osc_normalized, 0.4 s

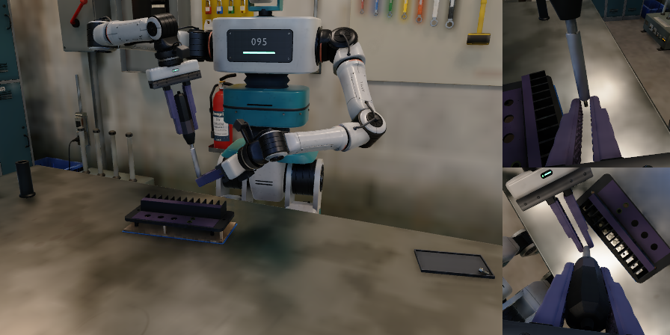R 409 -132 258, -7 17 -98, 65 -73 -18, 33. L 404 -92 111, -28 -82 -50, -96 25 12, 11. Base. Camera 1460 332 495, -92 -25 -29, -26 97 0

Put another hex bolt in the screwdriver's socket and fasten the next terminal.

[0.072, -0.082, 0.050, -0.099, 0.012, -0.306, 1.00, 0.077, 0.352, 0.030, 0.102, -0.062, -0.006, 0.85, 0.000, 0.000, 0.000]
